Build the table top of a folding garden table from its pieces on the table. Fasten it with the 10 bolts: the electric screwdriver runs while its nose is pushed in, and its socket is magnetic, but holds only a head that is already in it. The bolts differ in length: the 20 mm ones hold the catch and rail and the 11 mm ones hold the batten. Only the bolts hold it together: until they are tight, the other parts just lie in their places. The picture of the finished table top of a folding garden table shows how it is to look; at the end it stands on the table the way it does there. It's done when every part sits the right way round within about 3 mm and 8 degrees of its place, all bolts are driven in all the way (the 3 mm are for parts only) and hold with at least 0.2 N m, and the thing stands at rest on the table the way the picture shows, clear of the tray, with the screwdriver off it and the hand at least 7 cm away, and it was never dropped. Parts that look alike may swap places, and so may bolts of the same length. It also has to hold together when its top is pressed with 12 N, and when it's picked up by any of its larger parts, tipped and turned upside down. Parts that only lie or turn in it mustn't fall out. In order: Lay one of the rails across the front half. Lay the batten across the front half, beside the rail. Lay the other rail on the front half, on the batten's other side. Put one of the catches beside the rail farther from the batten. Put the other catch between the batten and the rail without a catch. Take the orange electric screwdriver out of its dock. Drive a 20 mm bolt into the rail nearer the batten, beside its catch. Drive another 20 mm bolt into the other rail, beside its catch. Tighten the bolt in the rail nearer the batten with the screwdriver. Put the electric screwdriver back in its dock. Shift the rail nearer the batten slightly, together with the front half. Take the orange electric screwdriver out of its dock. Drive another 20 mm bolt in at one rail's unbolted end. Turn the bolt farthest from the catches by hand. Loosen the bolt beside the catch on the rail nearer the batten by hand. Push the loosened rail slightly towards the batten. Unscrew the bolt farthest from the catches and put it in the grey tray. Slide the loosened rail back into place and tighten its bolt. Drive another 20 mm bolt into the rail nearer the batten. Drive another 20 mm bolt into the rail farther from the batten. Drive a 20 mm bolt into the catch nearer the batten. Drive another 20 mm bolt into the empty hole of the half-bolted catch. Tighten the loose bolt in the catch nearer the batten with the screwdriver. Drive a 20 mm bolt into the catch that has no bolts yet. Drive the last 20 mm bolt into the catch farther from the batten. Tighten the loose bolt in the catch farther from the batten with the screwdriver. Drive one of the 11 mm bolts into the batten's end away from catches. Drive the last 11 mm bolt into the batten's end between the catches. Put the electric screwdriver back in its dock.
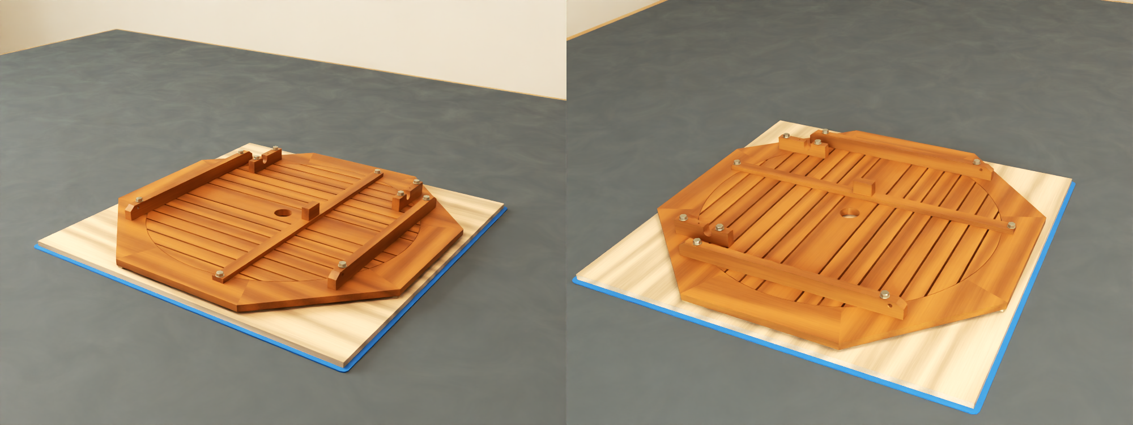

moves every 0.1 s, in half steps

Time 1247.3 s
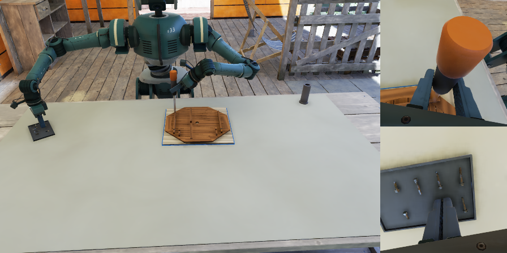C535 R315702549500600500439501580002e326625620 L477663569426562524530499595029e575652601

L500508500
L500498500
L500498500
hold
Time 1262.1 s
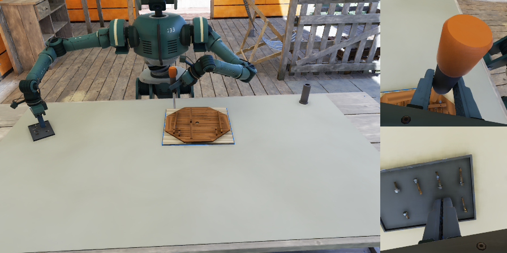C535 R315702549500600500439500580002e326625620 L476655562426562524530499595029e569653595

L498474426
L498480418
L498488416
L498500416
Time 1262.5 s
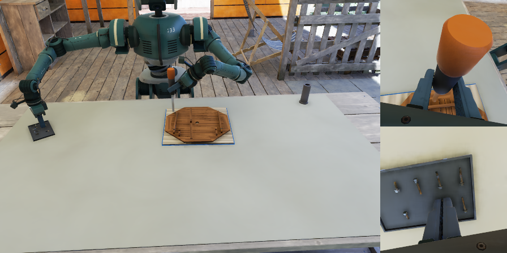C535 R315702549500600500439500580002e326625620 L476651545425562524531499595029e561650585

L498510420
L497518430
L499524446
L500528462
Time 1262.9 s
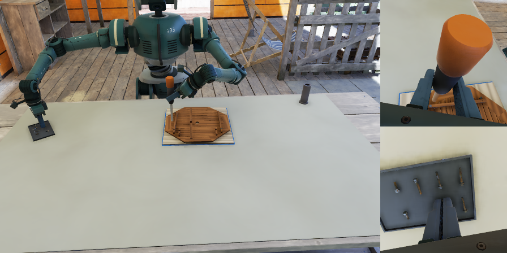C535 R315702549500600500439500580002e326625620 L475654530425562524531499595029e553648578

L499526478
L500520490
L500510498
L500502500
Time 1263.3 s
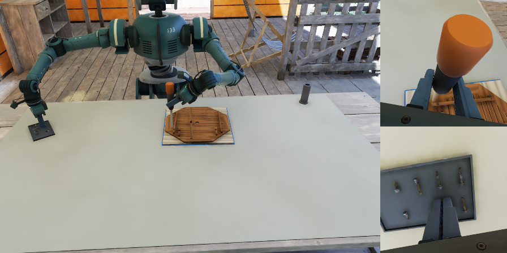C535 R315702549500600500439500580002e326625620 L475659527425562524530500595029e552649577

hold
hold
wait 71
R500500500500500500515
R500500500500500500510 L500492500
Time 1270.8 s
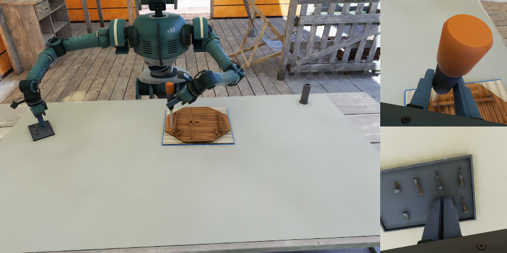C535 R315702549501600500439501580008e326625620 L475659527425562524530500595029e552649577

R500498500 L502482500
R500492500 L508466502500498500500
R502482500 L516456505502496500500
R508466500500502498500 L534454508502494500500
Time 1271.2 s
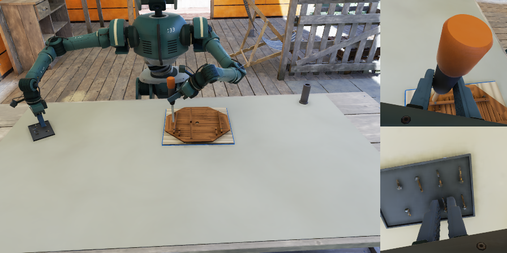C535 R316699549501600500440500580012e326624620 L478651527425562523528499596029e553646577

R516456501502504496504 L551456512500492500500
R538454504502506494500 L569466517500490500500
R558458509504510492500 L579476520500488502500
R573464514506514492500 L585484522502486502500
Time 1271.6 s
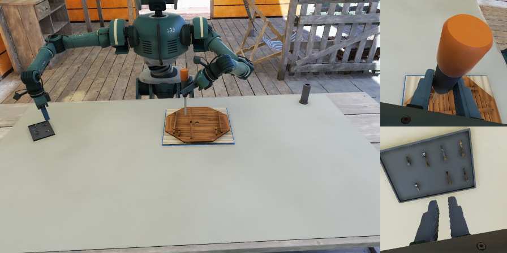C535 R325690550505600502445501583016e325621622 L493645531423562516520499598029e564644584

R583472514508514490500 L587488522502488500500
R589478514508514490500 L589492522500488500500
R593484514508514490500 L591496522500486500500
R595486515508514492500 L591496522500486500500
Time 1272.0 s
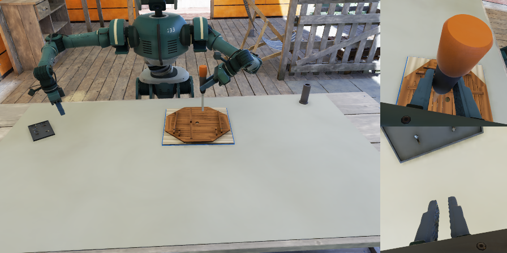C535 R345685554512599507454499589016e325621622 L513643536422562508509499600029e576643596

R596488513508512494500 L589498522500488500500
R598490513508512494500 L587498524502488500500
R600492513508512496500 L587496524502486502500
R598490513508512496500 L587496524500486502500
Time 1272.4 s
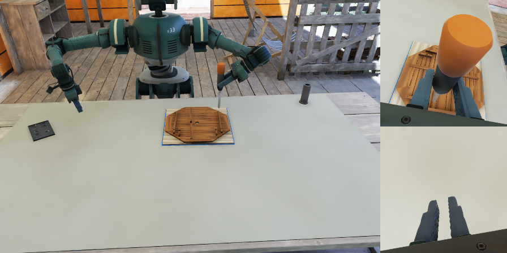C535 R367683556515598512462495593016e326624618 L532643541421561500499499600029e585639610

R594490512508510498500 L587498524500486500500
R592490512508510500500 L585496522500488500500
R594492512506510500500e520526451 L585494522500488500500
R596494513506510502500 L587496522502486500500
